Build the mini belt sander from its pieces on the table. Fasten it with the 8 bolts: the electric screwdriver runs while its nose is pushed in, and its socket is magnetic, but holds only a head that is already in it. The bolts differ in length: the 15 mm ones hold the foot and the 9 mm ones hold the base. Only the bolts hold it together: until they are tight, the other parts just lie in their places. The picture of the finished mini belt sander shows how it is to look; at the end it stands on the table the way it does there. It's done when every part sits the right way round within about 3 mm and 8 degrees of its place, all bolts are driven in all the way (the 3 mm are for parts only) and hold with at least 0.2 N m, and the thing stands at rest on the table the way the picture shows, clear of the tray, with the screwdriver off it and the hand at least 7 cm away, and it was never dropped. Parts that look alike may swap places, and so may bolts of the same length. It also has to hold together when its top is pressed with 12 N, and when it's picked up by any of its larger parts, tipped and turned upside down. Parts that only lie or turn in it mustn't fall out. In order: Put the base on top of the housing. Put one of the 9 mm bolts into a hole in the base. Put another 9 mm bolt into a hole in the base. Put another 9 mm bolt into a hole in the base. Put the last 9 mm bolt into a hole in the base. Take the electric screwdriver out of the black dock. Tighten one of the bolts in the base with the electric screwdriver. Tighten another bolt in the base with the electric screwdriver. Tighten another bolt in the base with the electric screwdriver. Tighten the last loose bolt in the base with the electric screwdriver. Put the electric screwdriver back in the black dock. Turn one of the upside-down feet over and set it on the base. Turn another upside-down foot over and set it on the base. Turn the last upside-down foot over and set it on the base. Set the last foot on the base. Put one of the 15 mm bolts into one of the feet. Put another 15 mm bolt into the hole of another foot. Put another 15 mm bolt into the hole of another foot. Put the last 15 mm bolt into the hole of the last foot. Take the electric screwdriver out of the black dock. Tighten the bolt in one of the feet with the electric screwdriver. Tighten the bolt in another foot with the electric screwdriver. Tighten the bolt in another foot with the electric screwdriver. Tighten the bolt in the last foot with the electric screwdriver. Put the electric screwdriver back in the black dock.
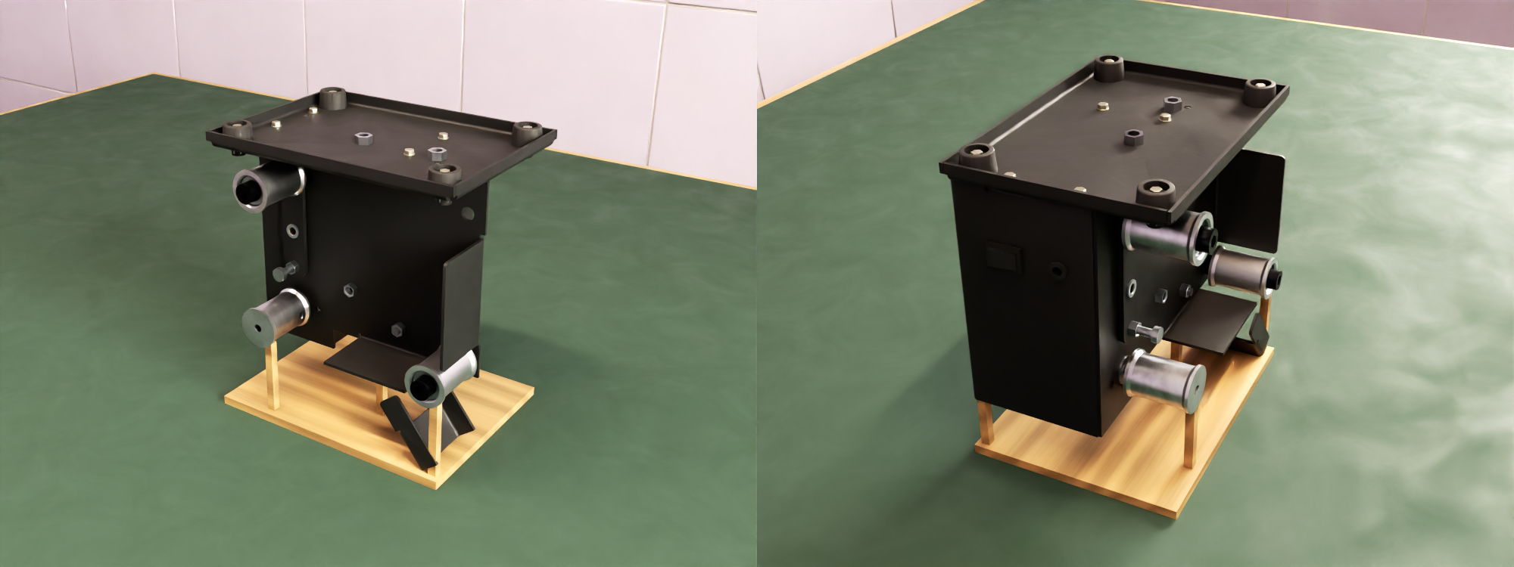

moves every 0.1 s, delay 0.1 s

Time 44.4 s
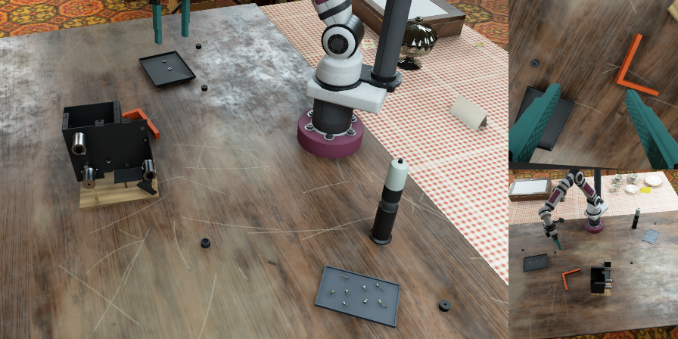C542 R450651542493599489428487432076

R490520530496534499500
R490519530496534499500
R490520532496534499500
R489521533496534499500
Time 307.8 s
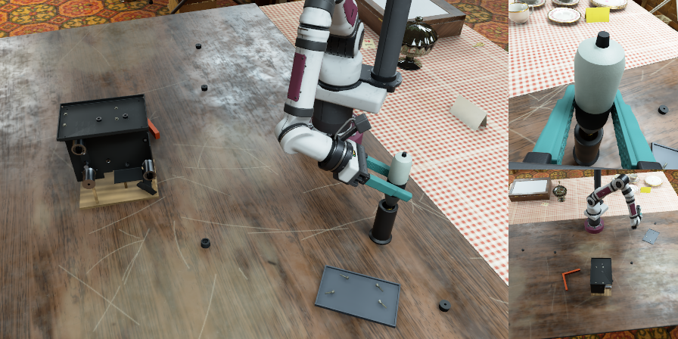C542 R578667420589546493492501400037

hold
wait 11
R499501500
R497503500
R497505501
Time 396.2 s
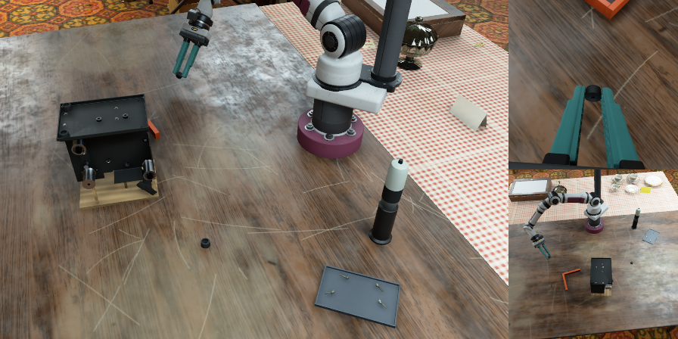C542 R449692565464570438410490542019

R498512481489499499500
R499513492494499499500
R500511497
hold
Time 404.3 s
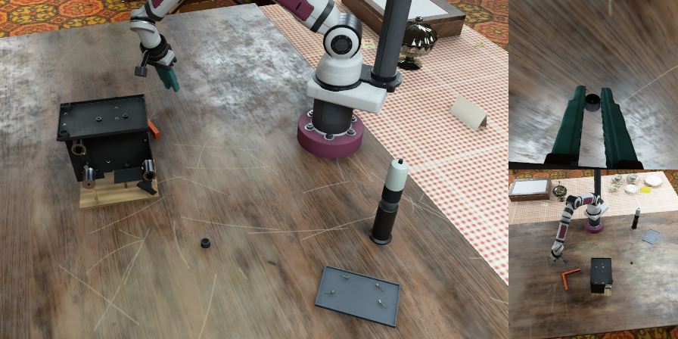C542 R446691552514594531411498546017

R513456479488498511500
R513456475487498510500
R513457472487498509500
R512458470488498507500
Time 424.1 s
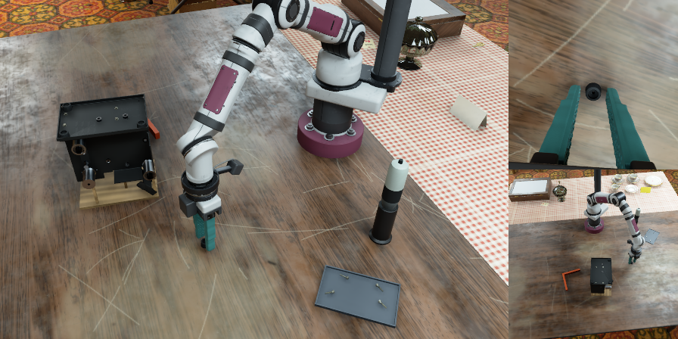C542 R479700414500600501557501418030

R500501500500499500483
hold
hold
hold
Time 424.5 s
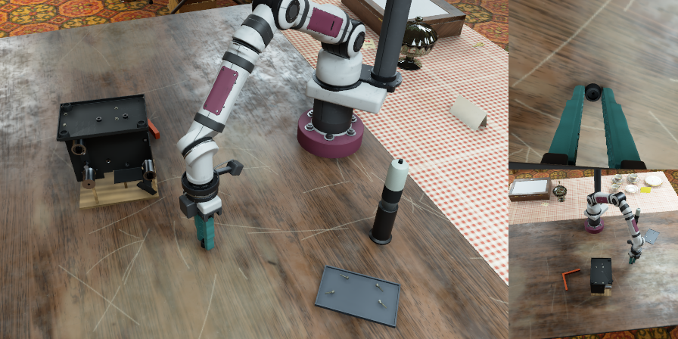C542 R479700414500600501558501418018

hold
R499498500
R499496500500500500494
R499493500
R500491500
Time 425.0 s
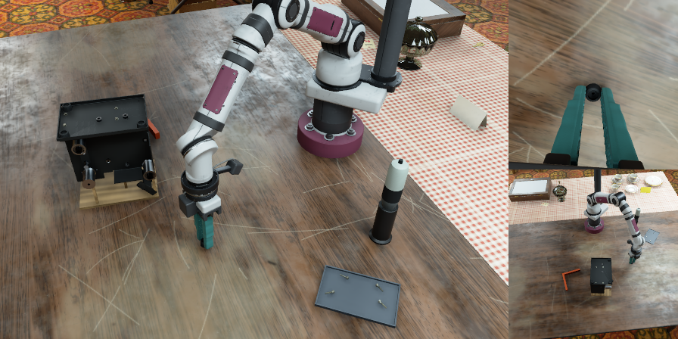C542 R479700414499600501558501418018

R500493500
hold
hold
hold
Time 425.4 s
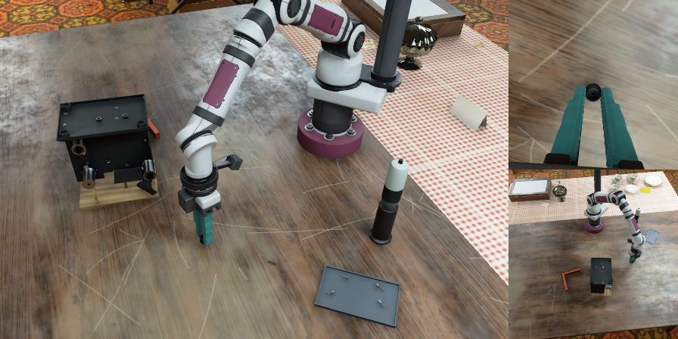C542 R478697414500600501558501418018

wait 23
R500499500
R500493502500501500500
R500485504500502500500
R501474509500504500500
R501464514500506499500
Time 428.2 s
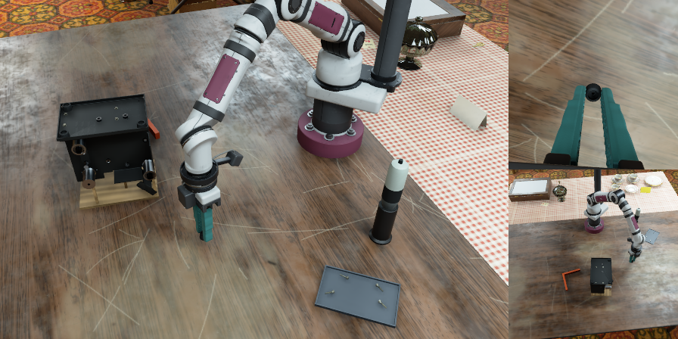C542 R478694415499600501557501418018

R502457520501508499500
R502454524501510499500
R502453528501512499500
R501453530502513499500
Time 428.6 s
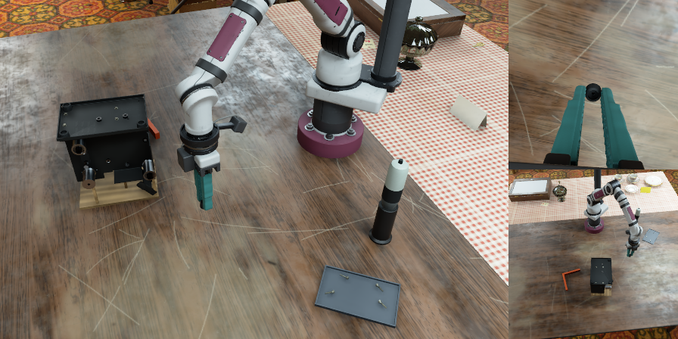C542 R479676423499600500547500412018

R499456533502514499500
R497460535502514499500
R494468539502514499500
R490477543502514500500
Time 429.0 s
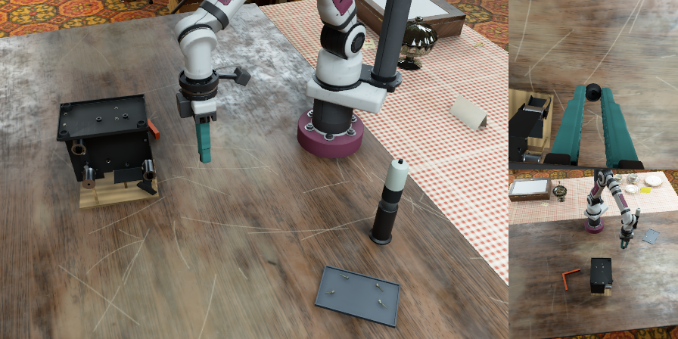C542 R479657436500600500528500404018

R482486546502514500500
R474493547501514499500
R466497544501514499500
R460498540502514500500
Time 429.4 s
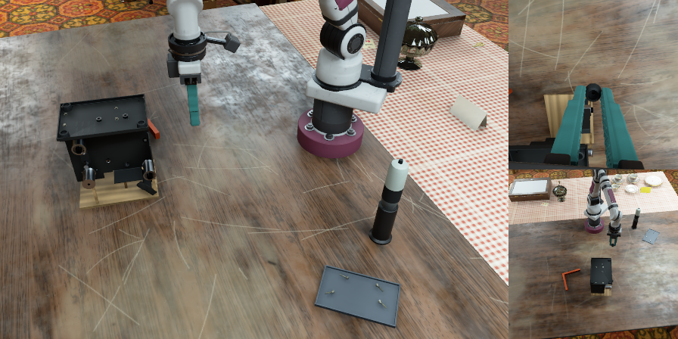C542 R472650455501600500508500400018

R457496533502513501500
R456493528501512501500
R458491523501511501500
R461491520501509501500
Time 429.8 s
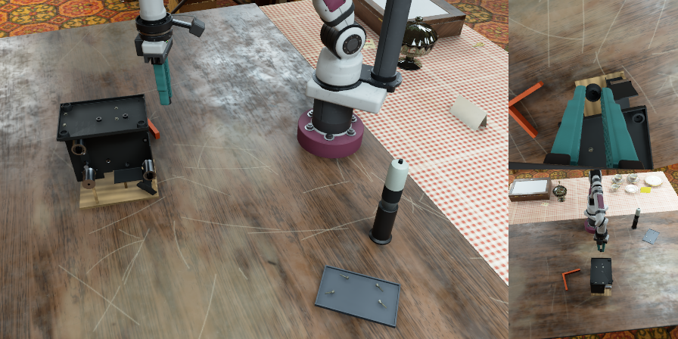C542 R455648470502600501489501401018

R468496516501506501500
R475502512501505501500
R485507508
R495510503500501501500
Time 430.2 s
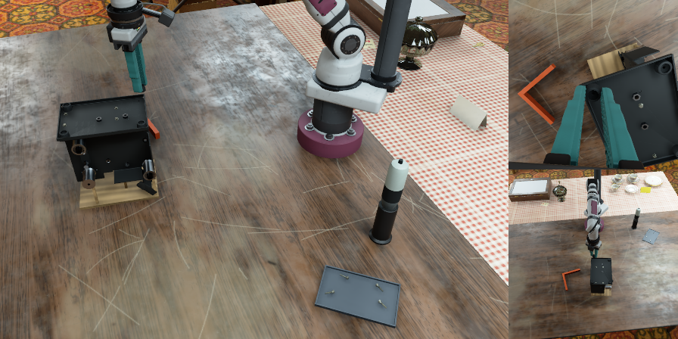C542 R441646477502600502479502402018

R500508501
hold
R500501500
hold
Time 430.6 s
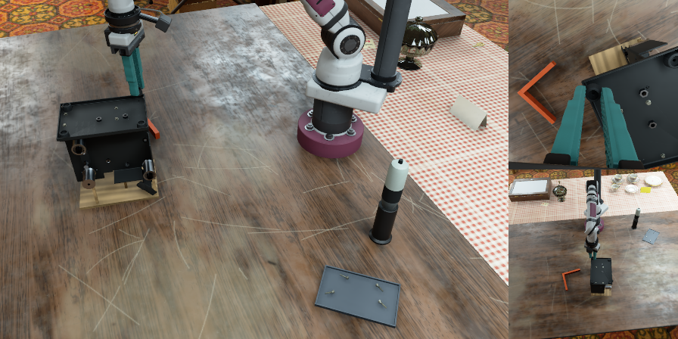C542 R440649478502600502478502403018

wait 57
R500503499
R500506498
R500506498
R500504499
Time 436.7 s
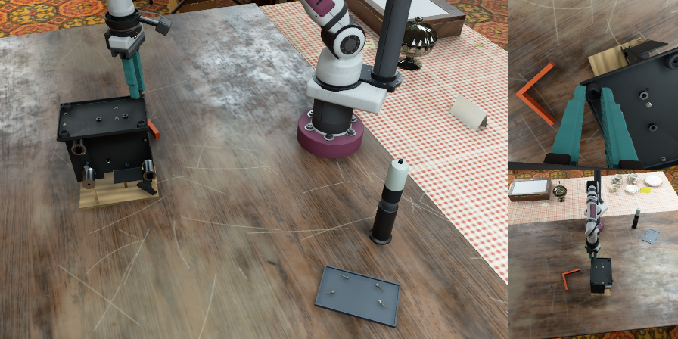C542 R440651477502600502478502403018

R500503500
R500503500
R500503500
R500502500
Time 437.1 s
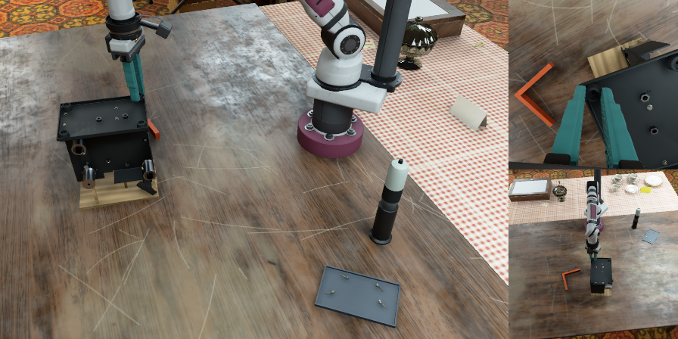C542 R440652477502600502478502403018

hold
hold
R500499500
hold
hold
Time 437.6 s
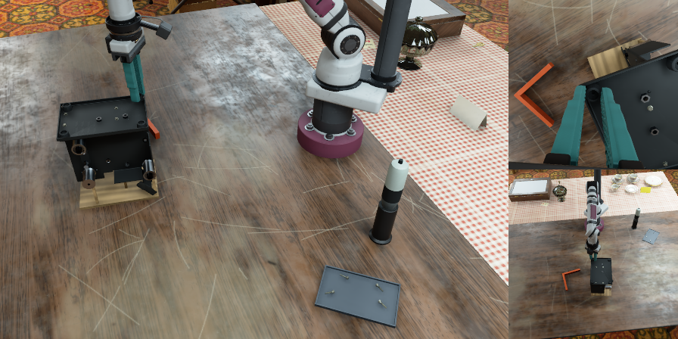C542 R440653477502600502478502403018

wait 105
R500501499
R499501499500500500514
R499500499500500500507
R500500500
hold
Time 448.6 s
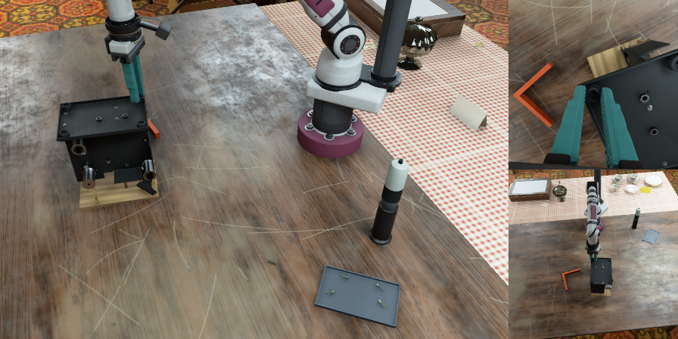C542 R440653477502600502478502403018

hold
hold
R501496500
R503490499
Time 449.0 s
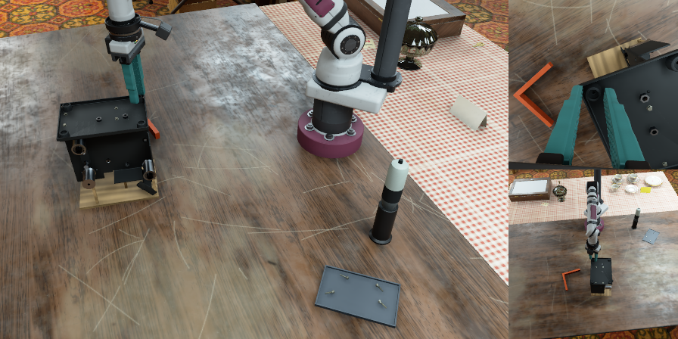C542 R440653477502600502478502403025

R509489496500500500487
R520494492
R531502488
R540508484
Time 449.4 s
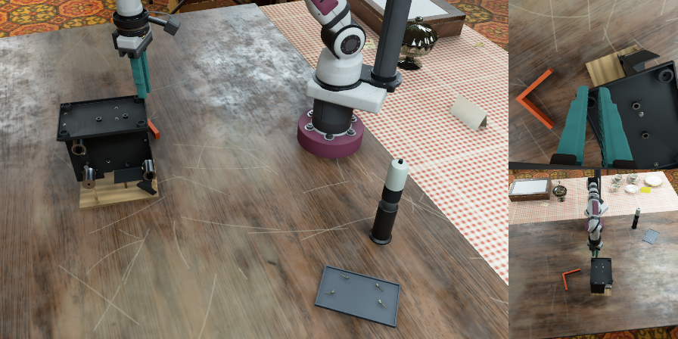C542 R446650475501600502478502403012

R546512481
R548514480
R547516479
R545518478500498499500
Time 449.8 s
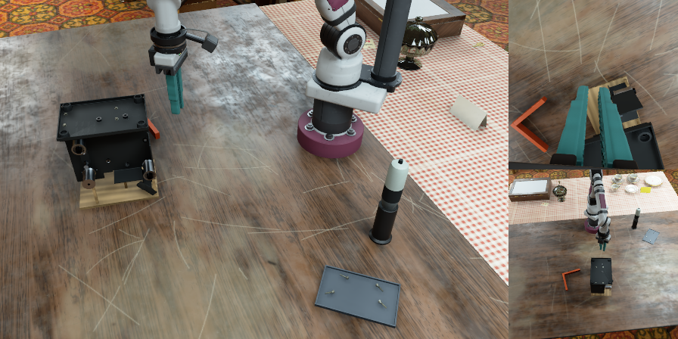C542 R465655466500600502478502403012

R544518476501497500500
R543517475501496500500
R541517474500495500500
R541517474500495500500
